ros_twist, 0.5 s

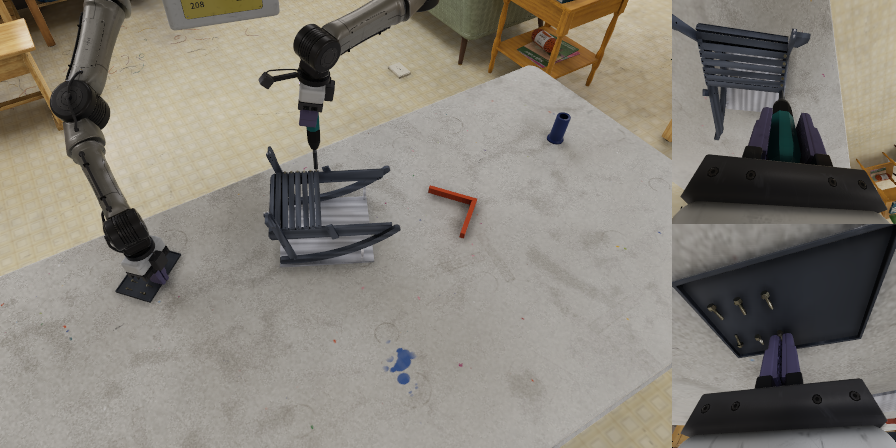R 660 -288 18, 9 12 -99, -82 58 0, 2. L 521 131 308, -5 -16 -99, -97 26 0, 30. Base. Camera 1458 -31 1064, -62 14 -77, 25 97 -2

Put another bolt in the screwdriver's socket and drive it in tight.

right_twist: {linear: {x: 0.000, y: 0.000, z: 0.000}, angular: {x: 0.00, y: 0.00, z: 0.00}}
right_gripper: {position: 0.004}
left_twist: {linear: {x: 0.000, y: 0.003, z: -0.007}, angular: {x: 0.00, y: 0.00, z: 0.00}}
left_gripper: {position: 0.000}
cmd_vel: {linear: {x: 0.000, y: 0.000}, angular: {z: 0.000}}
